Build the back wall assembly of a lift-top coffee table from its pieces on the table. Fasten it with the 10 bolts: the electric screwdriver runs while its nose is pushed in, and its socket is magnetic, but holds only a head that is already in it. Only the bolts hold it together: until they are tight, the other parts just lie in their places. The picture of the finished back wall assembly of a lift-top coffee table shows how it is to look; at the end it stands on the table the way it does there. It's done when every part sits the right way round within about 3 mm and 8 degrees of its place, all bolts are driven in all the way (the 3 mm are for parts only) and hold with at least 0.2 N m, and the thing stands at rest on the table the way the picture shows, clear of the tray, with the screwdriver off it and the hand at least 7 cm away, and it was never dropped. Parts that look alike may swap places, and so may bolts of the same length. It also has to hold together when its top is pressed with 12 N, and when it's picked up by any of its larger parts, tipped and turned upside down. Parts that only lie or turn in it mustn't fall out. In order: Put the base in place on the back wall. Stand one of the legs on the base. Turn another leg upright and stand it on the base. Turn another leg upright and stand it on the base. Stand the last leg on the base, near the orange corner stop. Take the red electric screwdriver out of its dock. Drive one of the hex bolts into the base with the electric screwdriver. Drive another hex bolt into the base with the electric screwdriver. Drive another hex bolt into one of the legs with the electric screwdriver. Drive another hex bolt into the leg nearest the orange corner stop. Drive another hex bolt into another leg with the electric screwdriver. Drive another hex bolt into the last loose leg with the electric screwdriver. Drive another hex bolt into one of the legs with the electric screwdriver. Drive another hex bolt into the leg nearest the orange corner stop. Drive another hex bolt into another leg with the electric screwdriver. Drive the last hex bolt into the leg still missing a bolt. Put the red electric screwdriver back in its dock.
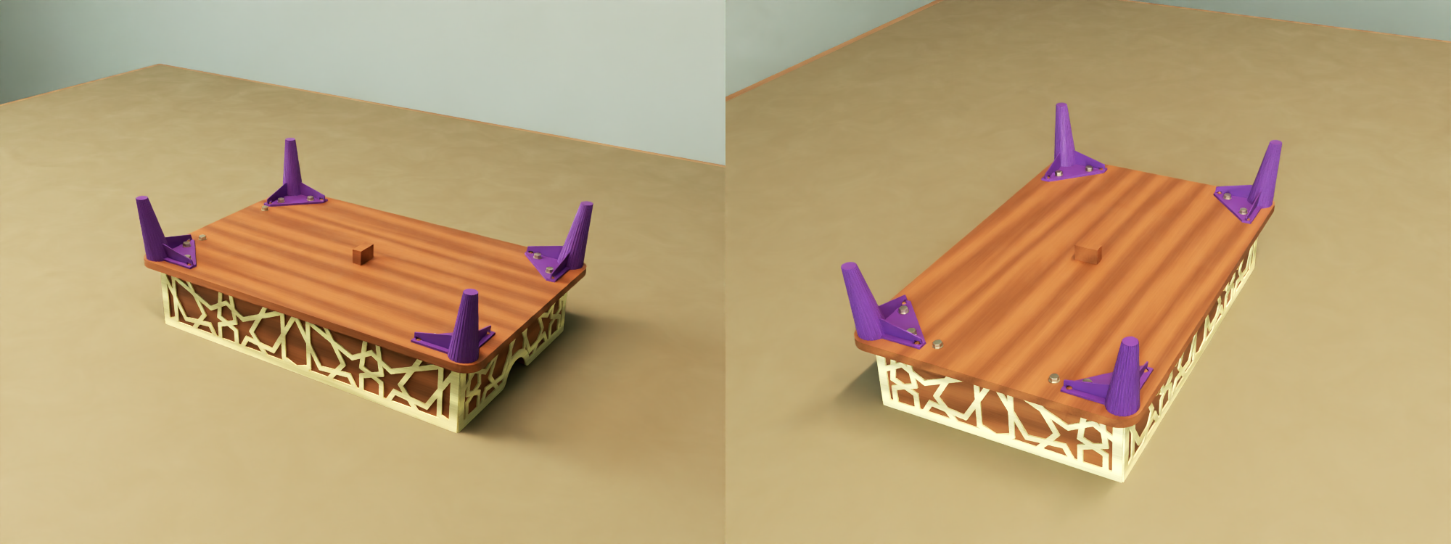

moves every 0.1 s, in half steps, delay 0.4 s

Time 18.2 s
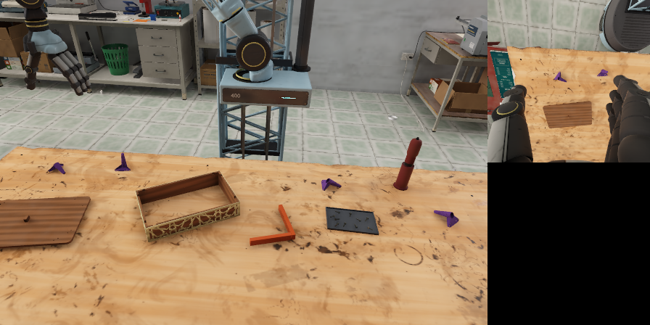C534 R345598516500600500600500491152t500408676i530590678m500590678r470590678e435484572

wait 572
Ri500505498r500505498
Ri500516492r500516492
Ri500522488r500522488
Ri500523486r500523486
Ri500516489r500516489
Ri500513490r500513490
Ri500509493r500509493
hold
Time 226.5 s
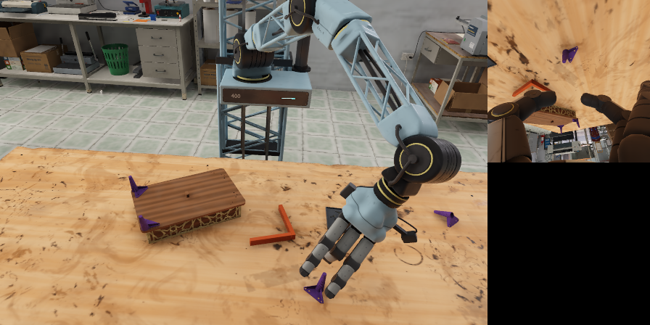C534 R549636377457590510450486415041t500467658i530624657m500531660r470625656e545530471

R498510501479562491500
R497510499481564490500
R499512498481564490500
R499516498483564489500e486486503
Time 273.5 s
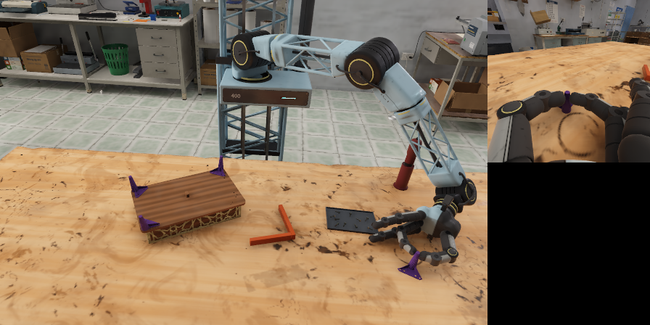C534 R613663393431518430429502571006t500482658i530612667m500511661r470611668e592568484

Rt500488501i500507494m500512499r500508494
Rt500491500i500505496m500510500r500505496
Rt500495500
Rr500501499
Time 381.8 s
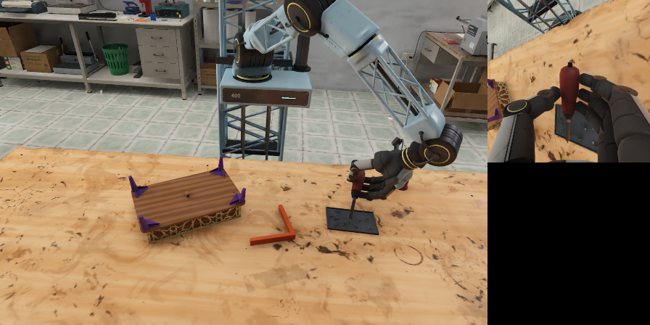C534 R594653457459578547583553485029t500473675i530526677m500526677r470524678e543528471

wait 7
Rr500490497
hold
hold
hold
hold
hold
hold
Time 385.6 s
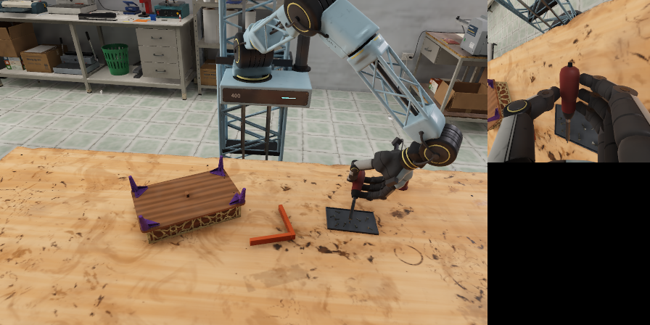C534 R594653457459578547583553485029t500473675i530526677m500526677r470524678e543528471

hold
hold
Rt500519493
hold
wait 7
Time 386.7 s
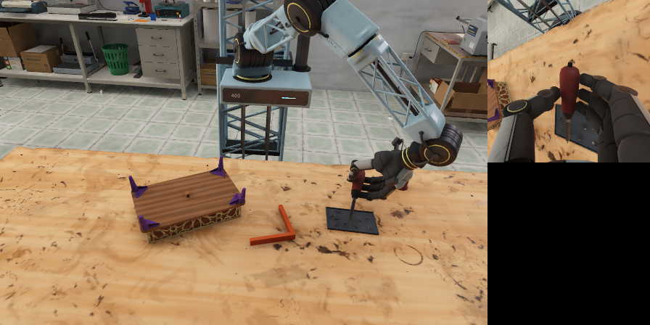C534 R594653457459578547583553485029t500473675i530525677m500526677r470524678e543528471

R499492503
R498484505
R486470507502504499500
R470458507509510495500
R446446504517518493500
R427438502524524490500
R412436505527530486500
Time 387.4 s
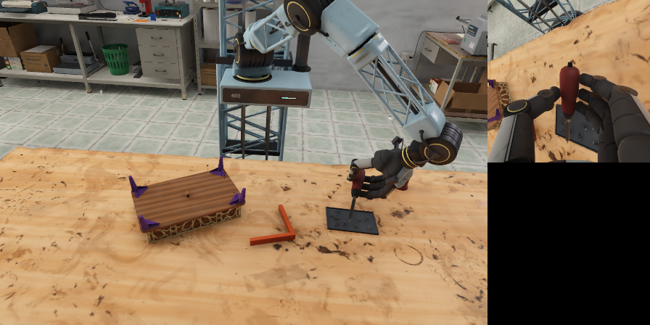C534 R594651457459578547583553485029t500473675i530525677m500526677r470524678e543527471

R405438505529534482500
R401440505531538482500e380476509
R400442503533542476500e401466522
R400446503529544474500e422456532
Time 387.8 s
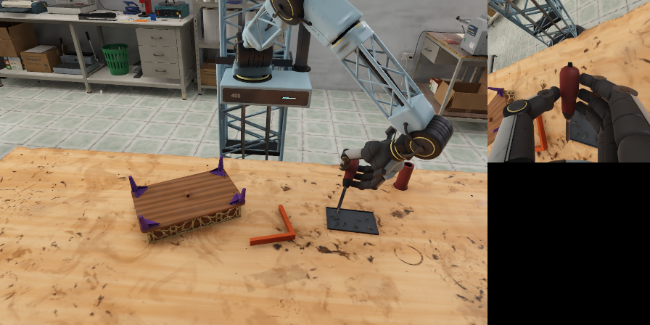C534 R584642458468574559584551481029t500473675i530525677m500526677r470524678e531521472

R402450499525546471500e434460533
R405458496523546470500e417476527
R409464494520546469500
R409466494517548468500
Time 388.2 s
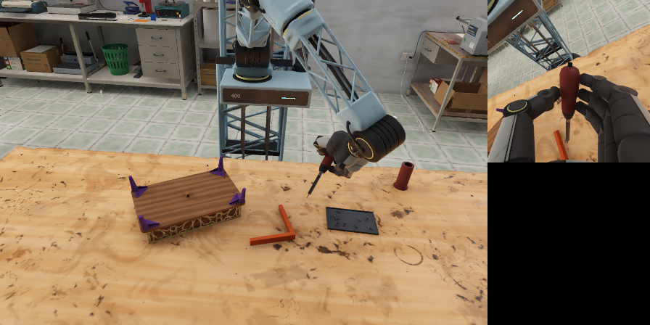C534 R566629460495563577584544469029t500473675i530525677m500526677r470524678e508514474

R408470492515550468500
R406476488512550467500
R404484485507550467500
R403488483505552466500
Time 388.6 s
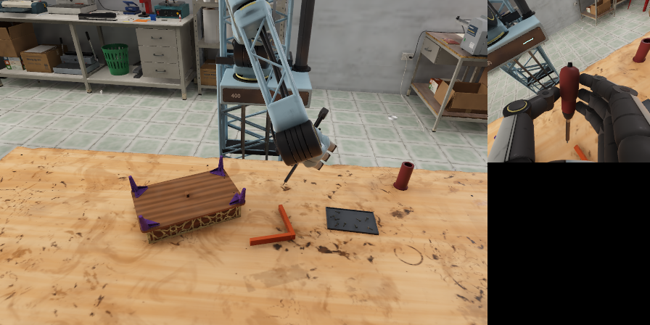C534 R548620460533548581579533449029t500473675i530525677m500526677r470524678e490508481

R399492483501554468500
R391500482499556469500
R391504482496556471500e395528557
R394508483495552473500
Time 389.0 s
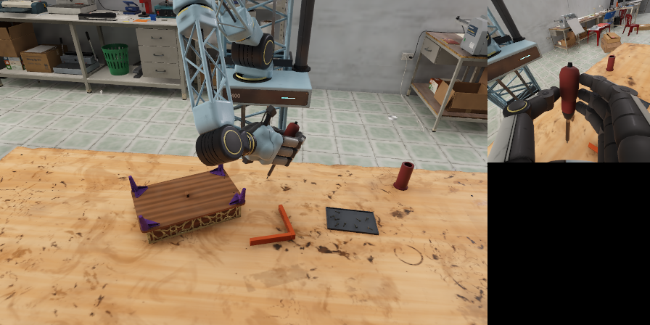C534 R530615457568530567563521426029t500473675i530525677m500526677r470524678e466509488

R408514487496544479500
R424522493496534484500
R451524496497522490500
R474522498498510496500
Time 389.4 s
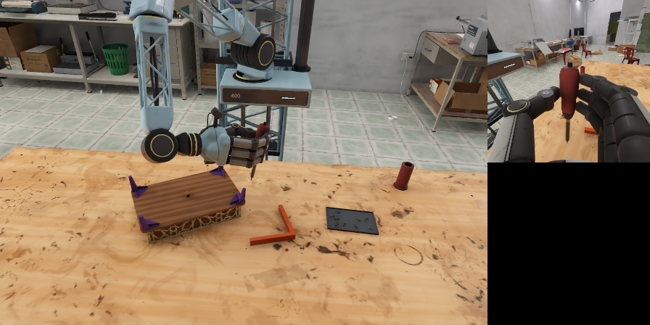C534 R509614452593512535534509406029t500473675i530525677m500526677r470524678e443514500

R493514499
hold
hold
hold
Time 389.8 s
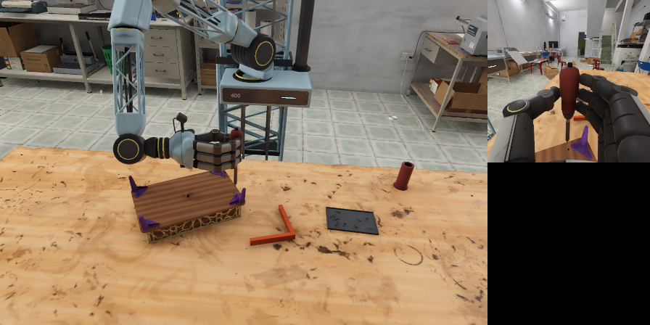C534 R493618450599502510510503401029t500473675i530525677m500526677r470524678e429521508

R500500500
hold
hold
hold
hold
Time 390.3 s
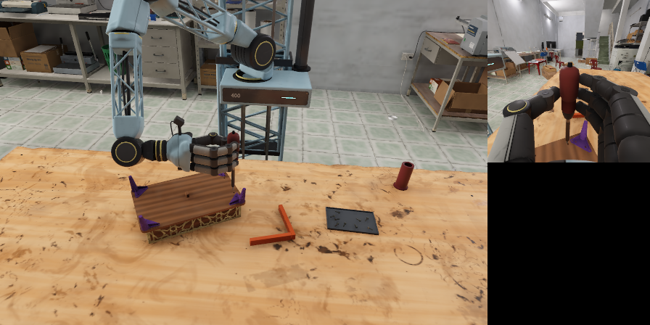C534 R492619450600502509509503400029t500473675i530525677m500526677r470524678e428522508

hold
hold
hold
hold
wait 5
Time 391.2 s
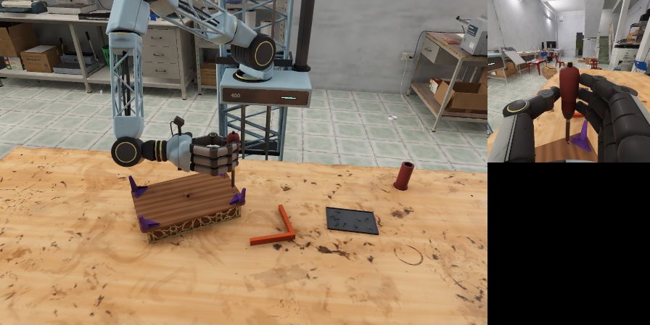C534 R492620450600502509509503400029t500473675i530525677m500526677r470524678e428522508

hold
hold
hold
hold
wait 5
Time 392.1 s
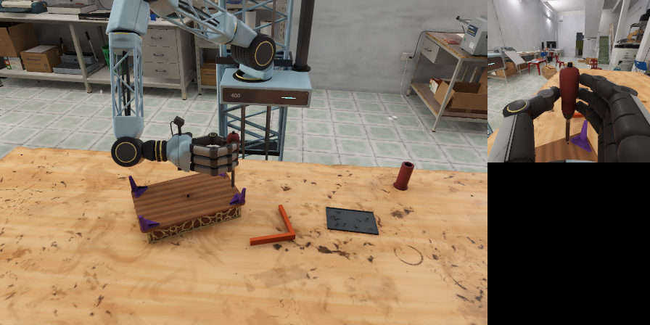C534 R492620450600502509509503400029t500473675i530525677m500526677r470524678e428522508

hold
hold
hold
hold
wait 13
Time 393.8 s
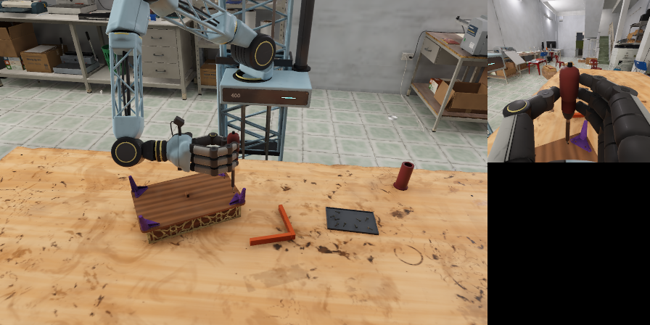C534 R492620450600502509509503400029t500473675i530525677m500526677r470524678e428522508

hold
hold
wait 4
R500502500m500489497
R501504497
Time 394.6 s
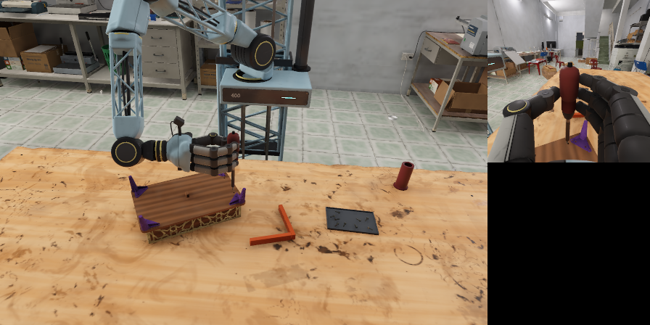C534 R492620450600502509509503400029t500473675i530525677m500526677r470524678e428522508

R501506497
R501504497
R502504499
R503504501
R504504500r500489497
R504504500
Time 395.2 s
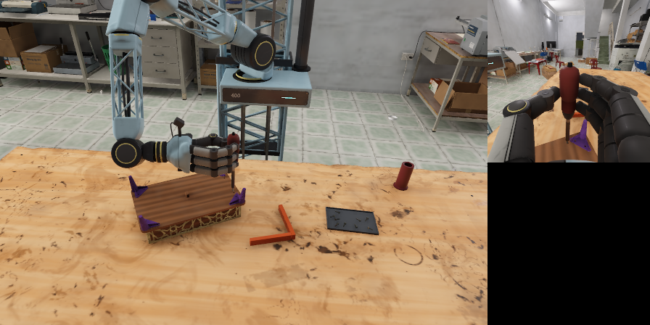C534 R492620449600502509509503400029t500473675i530525677m500526677r470524678e428523507

R504506500
R503506501
R503504501
R500502500
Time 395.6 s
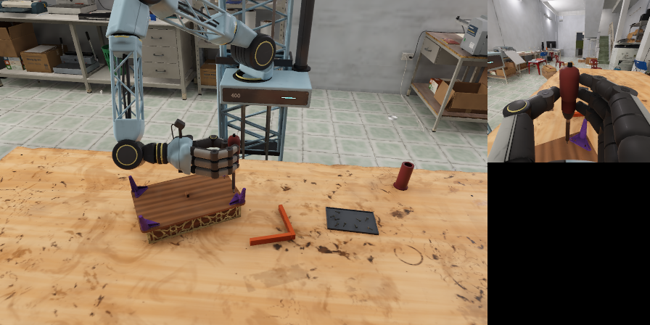C534 R492622449600502509509503400029t500473675i530525677m500526677r470524678e427524507

R498502501
R497504499
R498504501
hold
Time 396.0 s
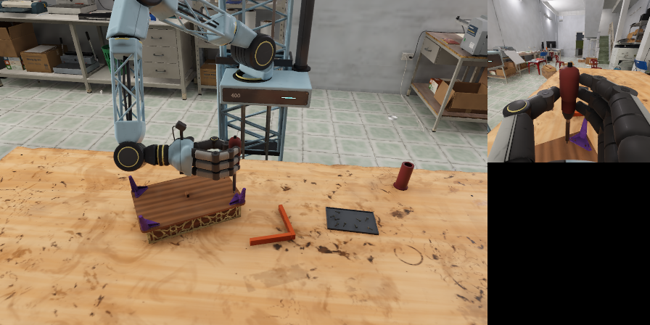C534 R493623449600502509509503400029t500473675i530525677m500526677r470524678e427525506

R501502502
R500504500
R500504500
R500506500
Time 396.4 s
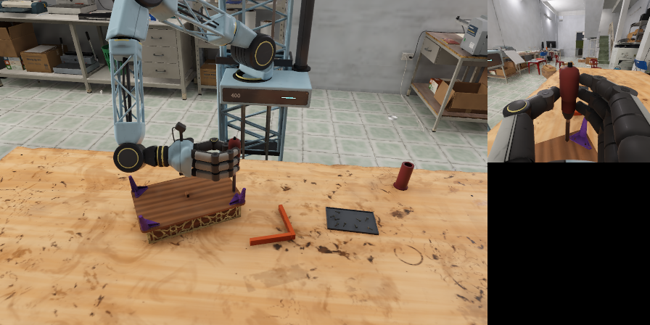C534 R493624449600502509509503400029t500473675i530526677m500526677r470524678e427526506

R500500500
R500498500
hold
hold
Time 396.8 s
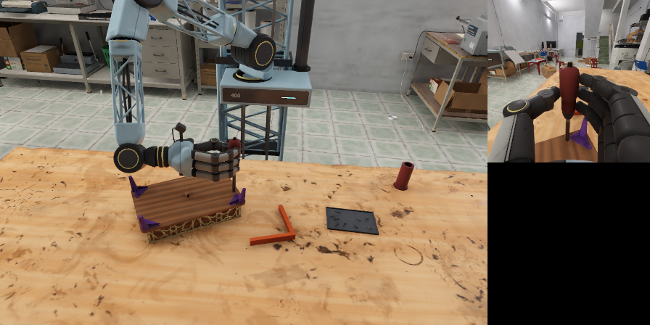C534 R493624449600502509509503400029t500473675i530525677m500526677r470524678e427526506

hold
hold
hold
hold
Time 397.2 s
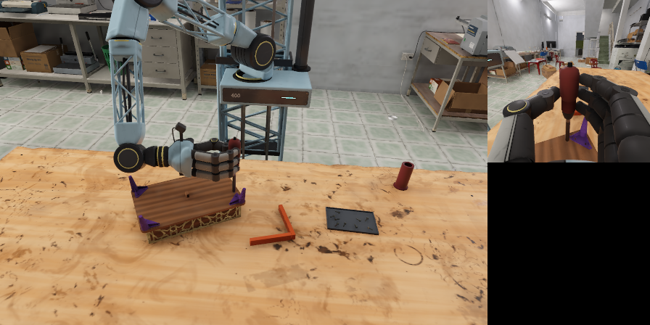C534 R493624449600502509509503400029t500473675i530525677m500526677r470524678e427526506

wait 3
R500498500
hold
R502500499r500489496
R502502499
hold
R500504500
R498506501r500490497
R500506500
hold
hold
